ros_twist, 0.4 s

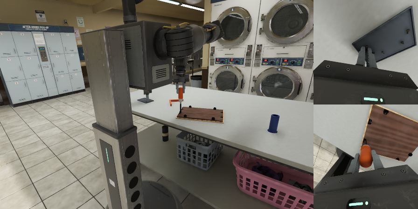R 454 -9 183, 0 1 -100, 77 -64 -1, 34. L 548 428 15, 0 0 -100, 81 59 0, 6. Base. Camera -520 -654 492, 70 63 -32, 66 -75 -5

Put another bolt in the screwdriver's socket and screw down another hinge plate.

right_twist: {linear: {x: -0.002, y: -0.001, z: 0.007}, angular: {x: 0.00, y: 0.00, z: 0.00}}
right_gripper: {position: 0.024}
left_twist: {linear: {x: 0.000, y: 0.000, z: 0.000}, angular: {x: 0.00, y: 0.00, z: 0.00}}
left_gripper: {position: 0.008}
cmd_vel: {linear: {x: 0.000, y: 0.000}, angular: {z: 0.000}}
